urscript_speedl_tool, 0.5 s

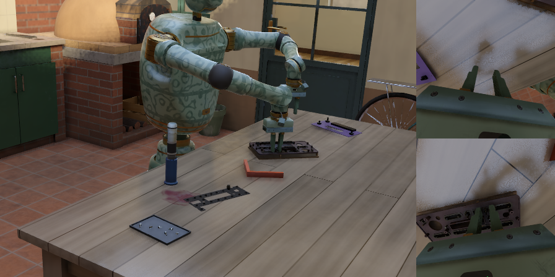R 301 654 1956, 0 100 -1, -98 0 -22, 17. L 401 581 2274, 0 100 1, -98 0 -22, 34. Base. Camera 692, 1 30 95, 100 -5 0

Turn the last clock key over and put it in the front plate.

speedl(in_tool([0.000, -0.001, -0.030, 0.00, 0.00, 0.00]), a=5) # right
rq_move(238) # right
speedl(in_tool([0.000, 0.000, 0.000, 0.00, 0.00, 0.00]), a=5) # left
rq_move(176) # left
set_base([0.000, 0.000, 0.000])
